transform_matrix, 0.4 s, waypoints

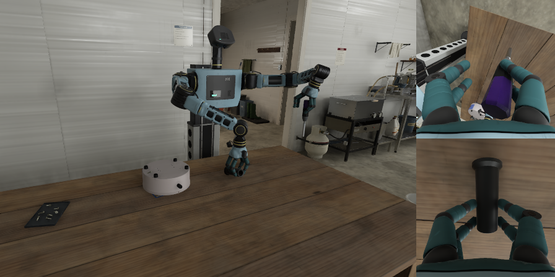R 506 -115 810, -4 -1 -100, -8 100 0, 31, tips 19 -21 130, 19 26 131, -19 26 131, -19 -21 131. L 398 381 1069, -29 -18 -94, 91 24 -33, 49, tips 21 32 131, 19 -34 131, -19 -34 131, -19 40 131. Base. Camera 1413 -734 1320, -85 43 -30, 45 89 2
right matrix: -0.996 -0.079 -0.042 0.506 -0.079 0.997 -0.006 -0.115 0.042 -0.002 -0.999 0.810; gripper: 0.031; thumb: 0.019 -0.021 0.130; index: 0.019 0.026 0.131; middle: -0.019 0.026 0.131; ring: -0.019 -0.021 0.131
left matrix: -0.282 0.915 -0.289 0.398 0.955 0.239 -0.176 0.381 -0.092 -0.326 -0.941 1.069; gripper: 0.049; thumb: 0.021 0.032 0.131; index: 0.019 -0.034 0.131; middle: -0.019 -0.034 0.131; ring: -0.019 0.040 0.131
base: 0.000 0.000 0.000

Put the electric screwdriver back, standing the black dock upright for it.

right matrix: -0.826 -0.563 0.024 0.491 -0.563 0.826 0.017 -0.078 -0.030 0.001 -1.000 0.822; gripper: 0.015; thumb: 0.019 0.002 0.121; index: 0.019 -0.007 0.117; middle: -0.019 -0.008 0.115; ring: -0.019 0.012 0.113
left matrix: -0.282 0.916 -0.285 0.397 0.955 0.239 -0.176 0.382 -0.093 -0.322 -0.942 1.070; gripper: 0.052; thumb: 0.019 0.033 0.131; index: 0.019 -0.033 0.131; ring: -0.019 0.034 0.131
